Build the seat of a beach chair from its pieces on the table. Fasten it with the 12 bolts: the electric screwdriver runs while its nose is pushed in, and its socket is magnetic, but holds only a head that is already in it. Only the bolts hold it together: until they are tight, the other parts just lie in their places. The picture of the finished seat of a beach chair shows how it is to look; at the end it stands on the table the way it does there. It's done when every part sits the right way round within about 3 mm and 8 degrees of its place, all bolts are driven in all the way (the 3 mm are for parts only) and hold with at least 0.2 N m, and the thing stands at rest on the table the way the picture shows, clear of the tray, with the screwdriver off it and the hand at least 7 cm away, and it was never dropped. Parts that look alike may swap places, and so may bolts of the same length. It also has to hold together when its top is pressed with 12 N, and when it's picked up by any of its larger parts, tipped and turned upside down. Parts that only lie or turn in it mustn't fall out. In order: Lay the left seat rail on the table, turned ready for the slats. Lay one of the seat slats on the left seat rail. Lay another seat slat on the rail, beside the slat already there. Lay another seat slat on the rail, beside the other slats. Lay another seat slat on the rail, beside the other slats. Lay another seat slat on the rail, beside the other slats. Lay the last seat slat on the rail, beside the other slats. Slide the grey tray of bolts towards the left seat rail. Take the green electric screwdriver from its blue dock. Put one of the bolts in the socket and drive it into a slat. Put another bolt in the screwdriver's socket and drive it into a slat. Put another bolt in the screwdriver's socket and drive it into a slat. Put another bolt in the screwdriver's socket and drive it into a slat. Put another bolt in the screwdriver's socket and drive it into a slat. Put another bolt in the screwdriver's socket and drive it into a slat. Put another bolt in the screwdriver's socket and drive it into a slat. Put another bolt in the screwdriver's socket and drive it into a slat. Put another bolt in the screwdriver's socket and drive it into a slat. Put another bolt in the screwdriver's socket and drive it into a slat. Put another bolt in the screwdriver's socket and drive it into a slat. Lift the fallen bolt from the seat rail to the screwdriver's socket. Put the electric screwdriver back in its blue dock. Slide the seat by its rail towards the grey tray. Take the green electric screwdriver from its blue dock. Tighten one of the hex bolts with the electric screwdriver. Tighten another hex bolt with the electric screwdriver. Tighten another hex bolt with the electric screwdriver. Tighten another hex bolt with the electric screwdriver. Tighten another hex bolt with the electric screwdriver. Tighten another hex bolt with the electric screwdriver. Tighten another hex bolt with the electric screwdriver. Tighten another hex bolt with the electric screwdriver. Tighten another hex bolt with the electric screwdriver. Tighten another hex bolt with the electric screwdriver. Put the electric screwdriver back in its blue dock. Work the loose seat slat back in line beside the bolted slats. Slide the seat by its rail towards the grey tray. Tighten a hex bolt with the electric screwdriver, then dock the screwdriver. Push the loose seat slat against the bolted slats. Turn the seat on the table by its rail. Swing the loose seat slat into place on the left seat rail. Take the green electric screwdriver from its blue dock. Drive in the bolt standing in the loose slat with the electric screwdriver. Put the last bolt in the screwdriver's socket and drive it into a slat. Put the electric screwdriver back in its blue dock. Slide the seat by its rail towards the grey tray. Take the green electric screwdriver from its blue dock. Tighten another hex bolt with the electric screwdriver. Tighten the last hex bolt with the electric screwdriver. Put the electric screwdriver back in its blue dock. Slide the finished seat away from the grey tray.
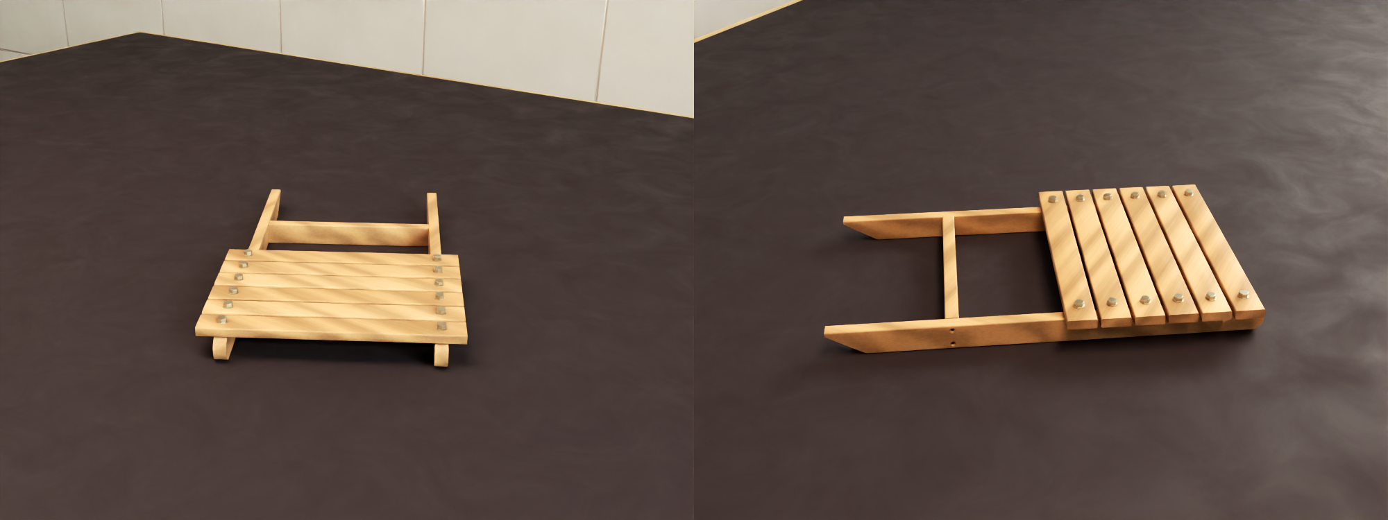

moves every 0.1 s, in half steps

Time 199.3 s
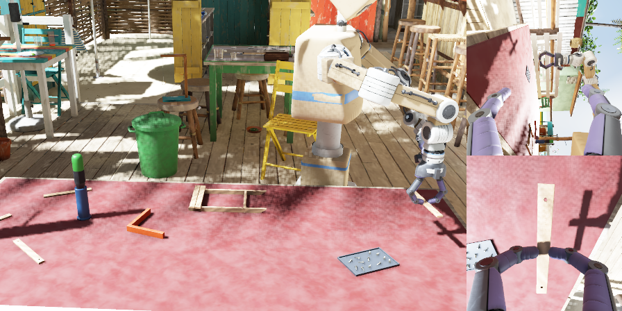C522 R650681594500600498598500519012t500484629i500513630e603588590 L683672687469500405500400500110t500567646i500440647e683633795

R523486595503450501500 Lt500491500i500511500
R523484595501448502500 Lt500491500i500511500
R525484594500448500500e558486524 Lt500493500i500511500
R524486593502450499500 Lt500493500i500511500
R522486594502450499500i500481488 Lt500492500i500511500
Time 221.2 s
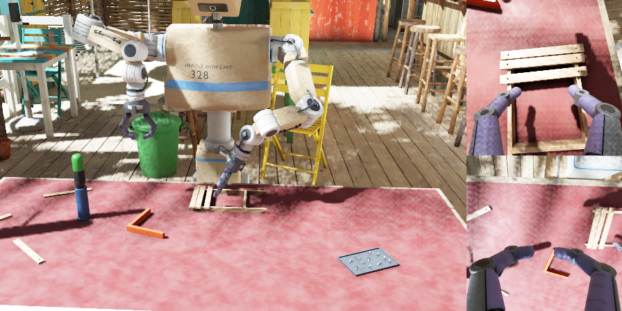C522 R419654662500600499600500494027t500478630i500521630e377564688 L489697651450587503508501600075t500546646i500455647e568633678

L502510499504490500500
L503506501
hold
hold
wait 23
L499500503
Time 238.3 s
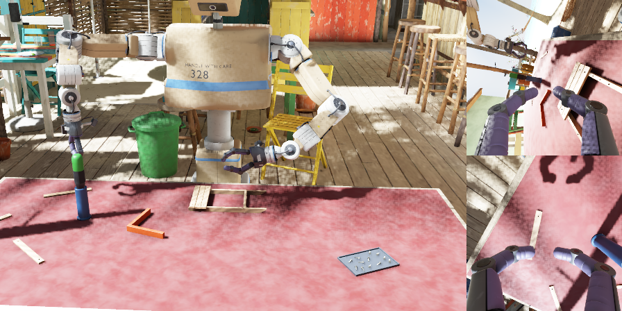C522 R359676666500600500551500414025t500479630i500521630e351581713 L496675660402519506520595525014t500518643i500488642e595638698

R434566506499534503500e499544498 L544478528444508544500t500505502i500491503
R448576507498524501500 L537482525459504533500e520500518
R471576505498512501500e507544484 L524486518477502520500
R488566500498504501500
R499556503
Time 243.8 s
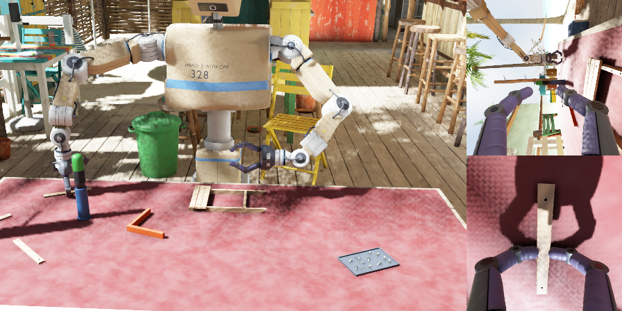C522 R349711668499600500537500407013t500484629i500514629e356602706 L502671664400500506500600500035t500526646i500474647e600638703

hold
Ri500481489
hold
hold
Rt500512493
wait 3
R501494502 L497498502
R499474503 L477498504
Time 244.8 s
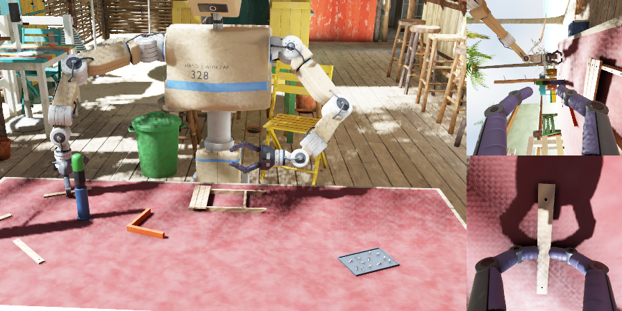C522 R349710668499600501537501407013t500485630i500514630e356603707 L501671664400500506500600500035t500526646i500474647e600638703

R499448503 L453500506
R505426501500498500500 L437500507
R514414501500494500500 L432498507
R531412501500490500500 L446496506
R548414500500484500500 L461496504
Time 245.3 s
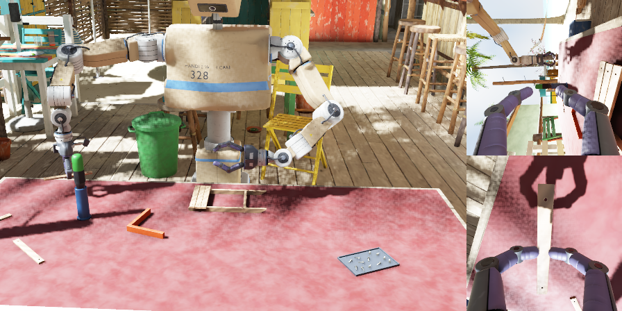C522 R352691668499600499541500409012t500485630i500514630e351594713 L486671666400500506500600500035t500526646i500474647e592643701

R568428498503478501500 L481496504
R581444497503476501500
R590460496502474499500e513480471 L503498501
R593470497502472499500
R593480497502470499500
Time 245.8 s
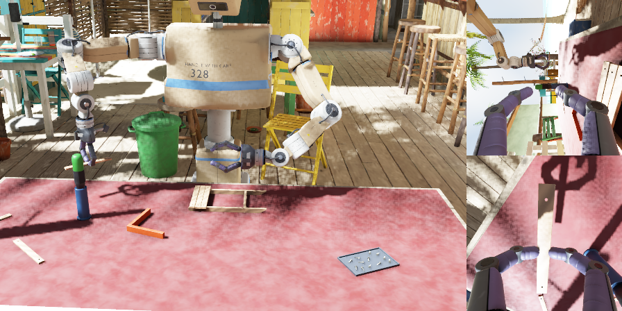C522 R373680666499600500561501421012t500485630i500514630e352588710 L485671665400500506500600500035t500526646i500474647e590643701

R593488497502468499500
R596488495500466500500
R596488495500466500500e540490445
R599486496501466497500
R599486496501464497500
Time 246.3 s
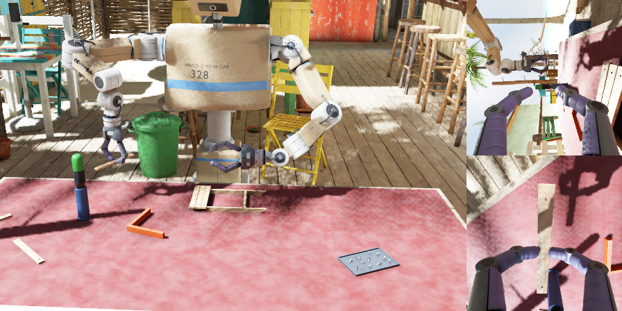C522 R398677664499600500582500443012t500485630i500513630e361586697 L485671665400500506500600500035t500526646i500474647e590643701

R596486498500466500500e560480440
R595488496500466500500 Le499502498
R594488494500468500500e570482446
R593490497502468499500 Le503508498
R593486497499470498500
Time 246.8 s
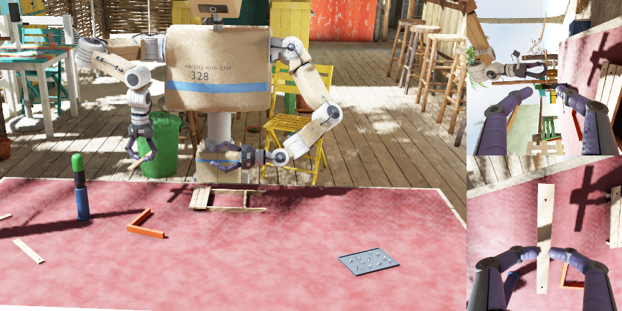C522 R423675662499600499595501470012t500485630i500513630e378582682 L485671665400500506500600500035t500526646i500474647e591644701

R592490495499472498500
R590494496500474500500
R589490497502476499500e584484470
R589490497499480498500
R588492496499484498500 L497498502
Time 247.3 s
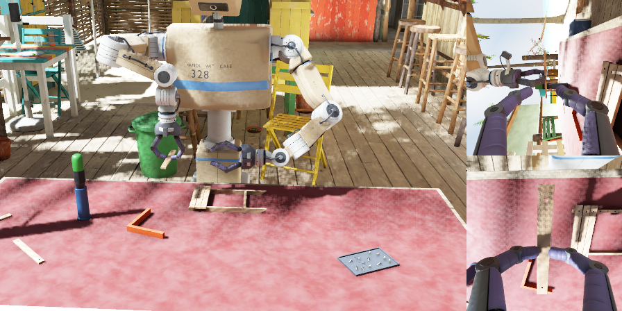C522 R447673661499600499600501491012t500485630i500513630e400579673 L485671665400500506500600500035t500526646i500474647e590643701

R580494498i500481488e575498486 L480498505
R568492498499496498500 L461496504
R552492498 L449496504
R536494502 L449496504
R520496502 L456498504
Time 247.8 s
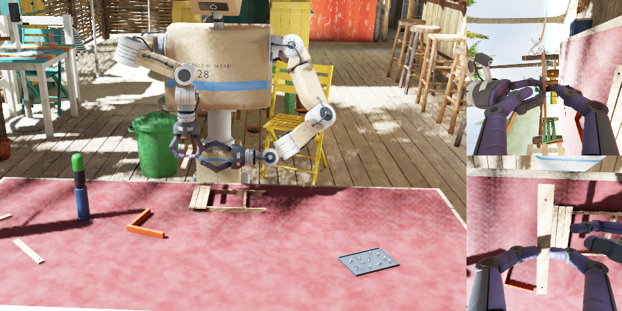C522 R462672660500600499600500494012t500485630i500513630e415579671 L475671666400500506500600500035t500526646i500474647e583645699

L468498505
L483498503
hold
hold
hold
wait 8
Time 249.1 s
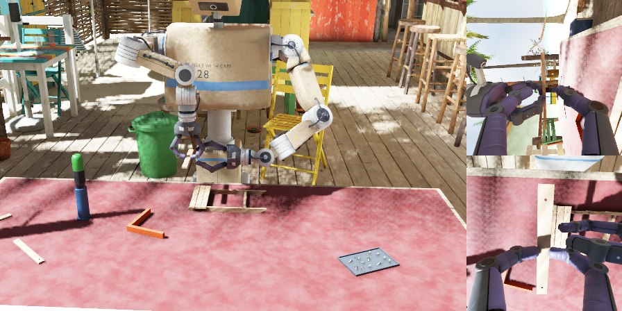C522 R462672660500600499600500494012t500485630i500513630e416579671 L472671666400500506500600500035t500526646i500474647e581646698

L495498503
L479496503
L462494506
L459494505
L467496503500498500500
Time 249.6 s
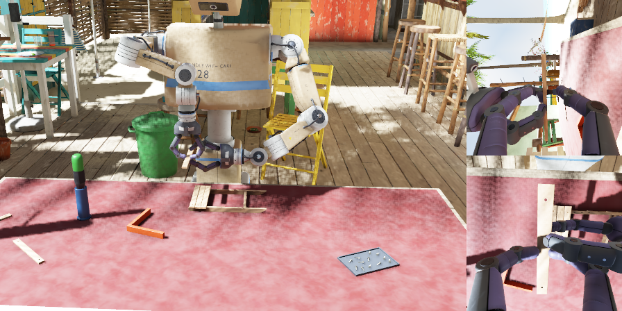C522 R462672660500600499600500494012t500485630i500513630e416579671 L465671667400500506500600500035t500526646i500474647e576647698

L480496502
hold
hold
Lt500495500i500505500
hold
Lt500495500i500505500
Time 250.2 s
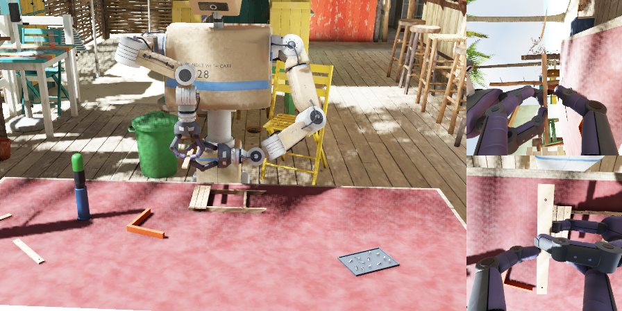C522 R462672660500600499600500494012t500485630i500513630e416579671 L463671667400500505500600500031t500524646i500476647e575648698

Lt500495500i500505500
Lt500497499i500503499
Lt500490496i500514495
Lt500483493i500524490
Lt500484494i500523490
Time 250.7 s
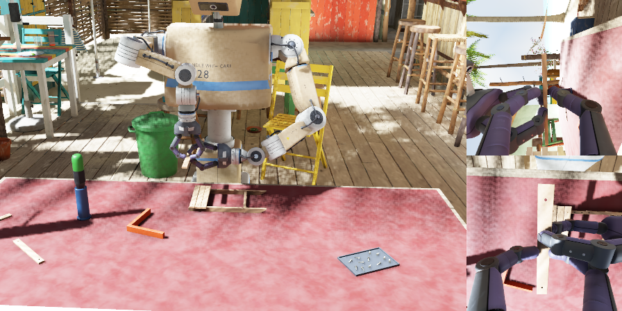C522 R462672660500600499600500494012t500485630i500513630e416579671 L463671667400500505500600500004t500512643i500491643e575648698

Lt500492498i500512496
Lt500486494i500519490
Lt500484492i500522488
Rt500511493 Lt500482491i500524486
Li500524487
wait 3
Rt500506497i500490494
R499500503t500501500i500499500 L499498503
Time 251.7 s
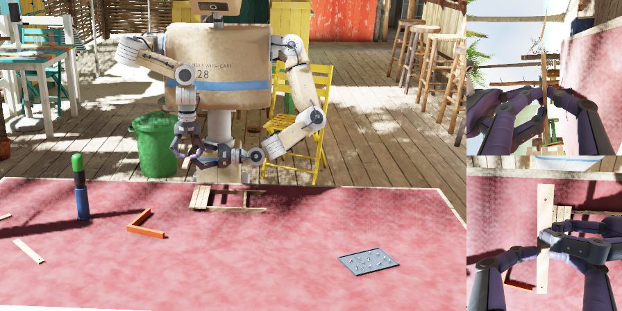C522 R462672660500600499600500494012t500484630i500513630e415579671 L463671667400500505500600500000t500509643i500493643e575648698

Rt500498500i500502500
Rt500495500i500504500
Rt500492501i500508500
Rt500493500i500508500
Rt500497500i500505500 Li500525486
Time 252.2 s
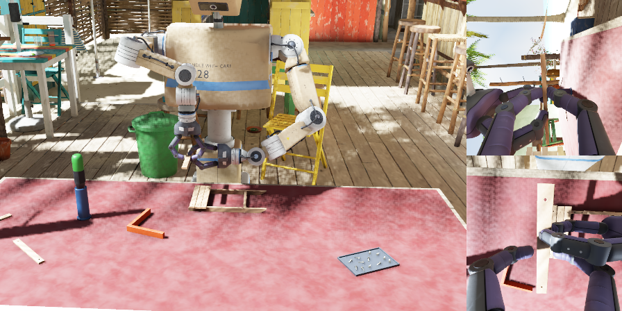C522 R462673660500600499600500494028t500477630i500521630e416579671 L463671667400500505500600500000t500509643i500493643e575648698

Rt500501499
hold
Rt500501500
R500484500
R500462500
R488440503e490450510
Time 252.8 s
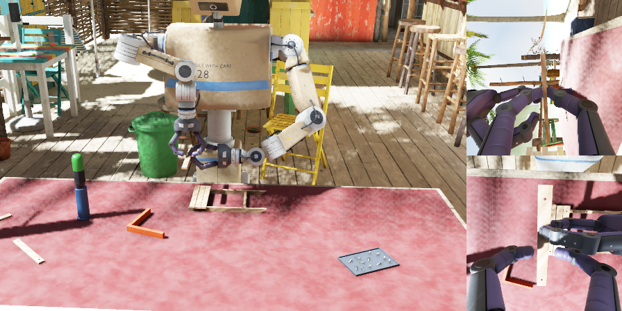C522 R462668660500600499600500494028t500478630i500522630e415577672 L463671667400500505500600500000t500509643i500493643e575648698

R464426505e469432518
R438434508501500502500
R414454508
R407474507
R418484506
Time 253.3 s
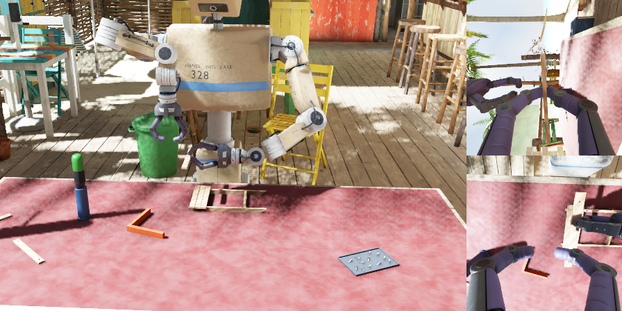C522 R443656661500600499600500494028t500478630i500522630e399565677 L463671667400500505500600500000t500509643i500493643e575649698

R436488505e445490520
R452492505
R472496504
R488498503
hold
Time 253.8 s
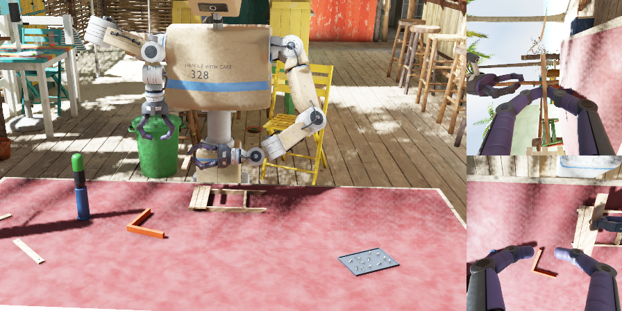C522 R435655661500600499600500494028t500478630i500522630e390564681 L463671667400500505500600500000t500509643i500493643e575648698

hold
hold
hold
L505500501500500496500
L520510495499500482500
L537520488499500462500
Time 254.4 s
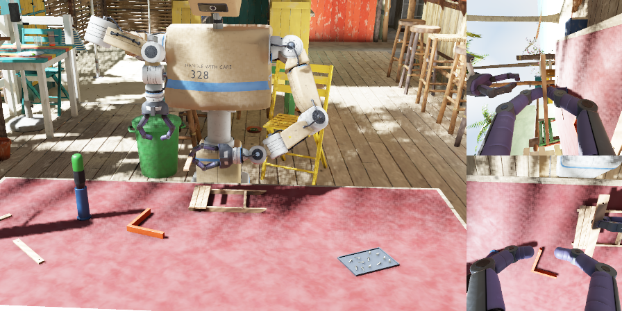C522 R435655661499600499600501494028t500478630i500522630e390564681 L466673666400508505508600500000t500509643i500493643e577647697

L549524485497500439500
L554528485496502421500
L554530485496502412500
L552532482494500409500
L546536483493500421500
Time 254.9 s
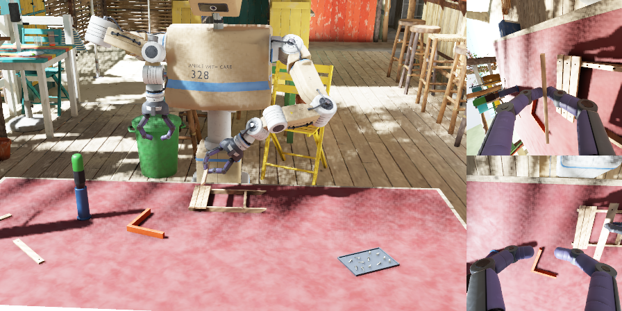C522 R435655661499600499600501494028t500478630i500522630e390564681 L480683661429571503571571496000t500509643i500493643e581633683

L538538485496502438500
L526542489497502458500
L515542494499500478500
L504540500
L495528503
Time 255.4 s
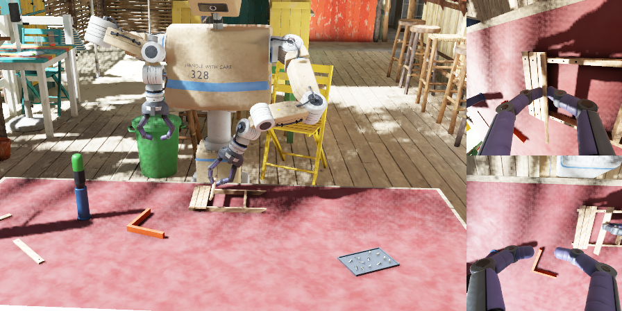C522 R435655661499600499600501494028t500478630i500522630e390564681 L485695659450586503586550495000t500509643i500493643e571628676

L495514503
hold
hold
hold
hold
hold
hold
L501498502
hold
hold
hold
hold
hold
hold
hold
hold
hold
hold
Li500525485
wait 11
L501508502
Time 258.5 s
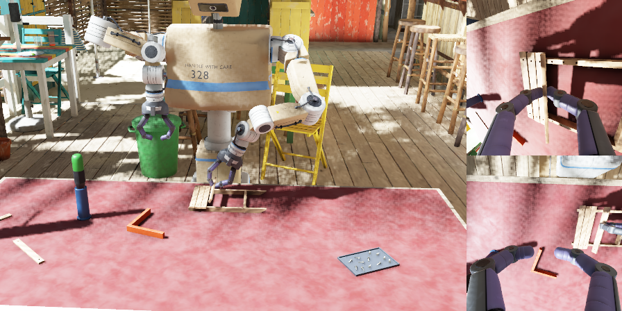C522 R435655661499600499600501494028t500478630i500522630e390564681 L484696659450586502586550495000t500509643i500493643e570629676

L500522500502500499500
L500528500
L500524500t500485493i500521488
L501514502t500494498i500509496
Lt500501500i500499500
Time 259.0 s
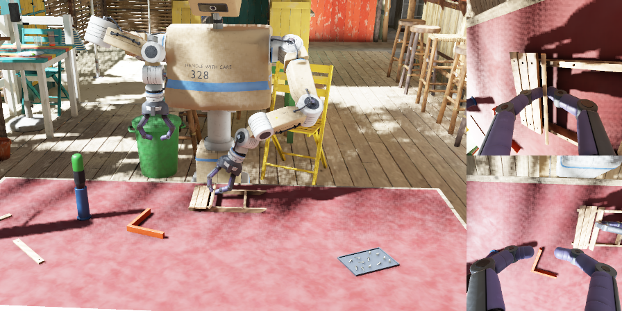C522 R435655661499600499600501494028t500478630i500522630e390564681 L484702658450587503587550496001t500510644i500493644e568631677

Lt500503500i500497500
L501498502t500504500i500496500
Lt500504500i500496500
Li500496501
Lt500504501i500494502
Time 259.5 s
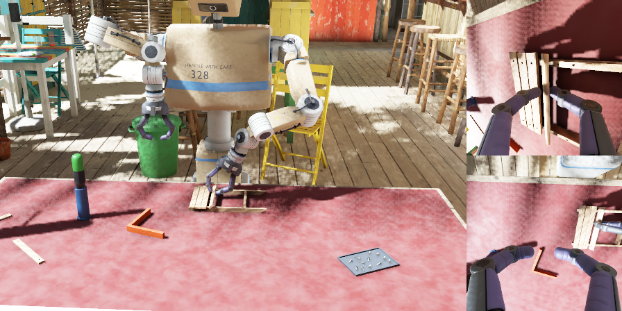C522 R435655661499600499600501494028t500478630i500522630e390564681 L484703658450587503587550496012t500515644i500487644e568631677

Lt500504501i500494502
L504498502i500495502
L505498501t500503501i500496501
L510498501
L512496500
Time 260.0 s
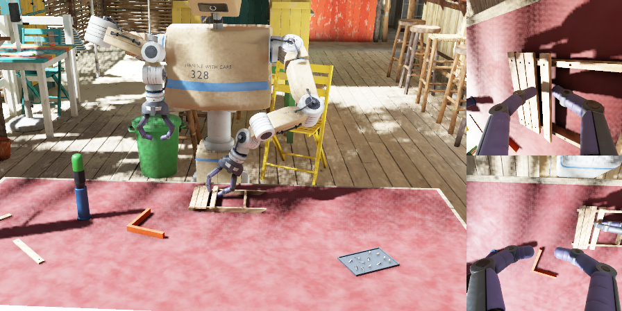C522 R435655661499600499600501494028t500478630i500522630e390564681 L486703658450587503587550496023t500520646i500481646e569632678

L514498501
L514496501
L514488501501498502500
L513478499503496501500
L512476500509484499500
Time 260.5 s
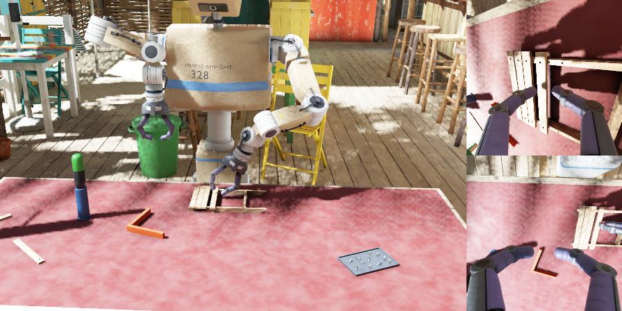C522 R435655661499600499600501494028t500478630i500522630e390564681 L489700658450586503586550499023t500520646i500480646e573631678

L509480499518470499500t500504500i500496500
L508486498527454498500e501496497
L506486494536440498500i500496500
L507486492540432498500t500507500i500493500
L507490492540430498500t500504500i500496500
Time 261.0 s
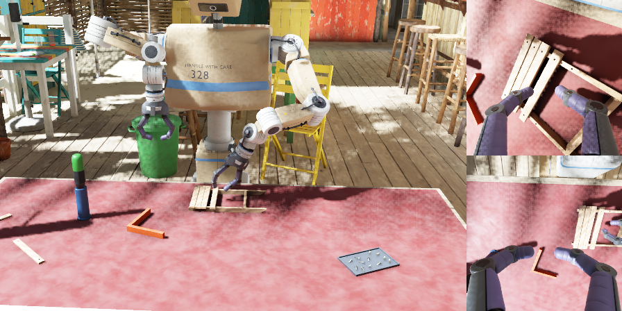C522 R435655661499600499600501494028t500478630i500522630e390564681 L491697656450586503574541552036t500527646i500474646e574631678

L506490490542426497500t500511500i500489500
L506492490542426497500t500503500i500496500
L507494489542428497500t500512500i500487500
L507496489538432499500t500503500i500496500
L507500489534440499500t500514500i500486500
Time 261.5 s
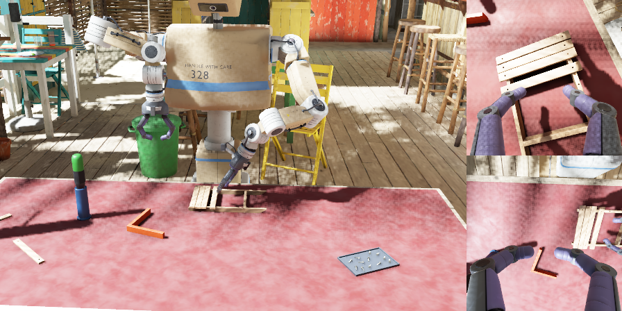C522 R435655661499600499600501494028t500478630i500522630e390564681 L493696652450586503525511596057t500537646i500463647e572633680

L506504490527454498500t500503500i500497500
L503508494517470497500t500510500i500490500
L503512501508484498500
L500508504i500494500
L499502503500498500500
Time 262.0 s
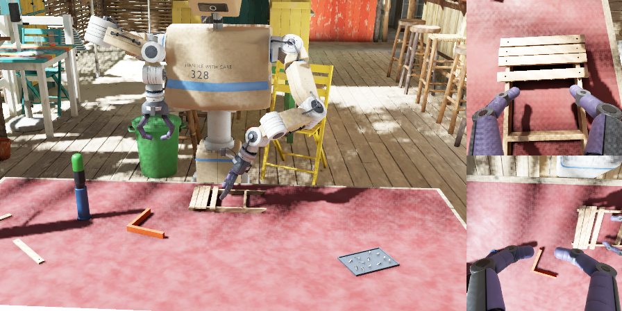C522 R435655661499600499600501494028t500478630i500522630e390564681 L494699651450587503506500600078t500548646i500453647e571635681

hold
hold
L501496502
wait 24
L497506502
L489518502500502500500
L486524504
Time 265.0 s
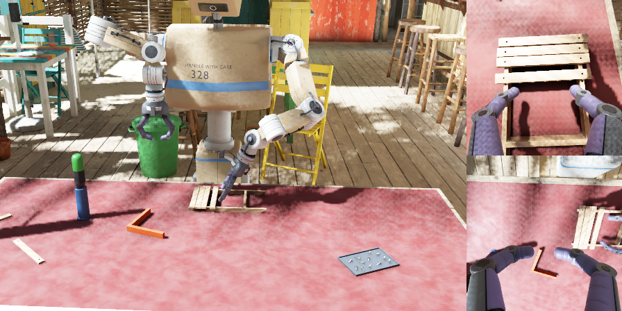C522 R435655661499600499600501494028t500478630i500522630e390564681 L492701651450587503507500600079t500548646i500453647e570635681

L486524504
L485514502
L485504502
L488498503
L492498502
